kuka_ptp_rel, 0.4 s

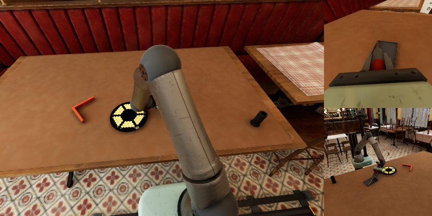R joints -22 43 3 111 -87 67 -28, 580 27 43, 48 -77 -42, -85 -53 0, 30. Torso joints 405. Base. Camera 9 141 651, 63 -7 -77, -12 -99 0

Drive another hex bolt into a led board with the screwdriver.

PTP_REL {A1 0.80, A2 0.24, A3 -0.61, A4 -0.11, A5 -0.96, A6 -0.93, A7 0.04}
GRIP(0.2)
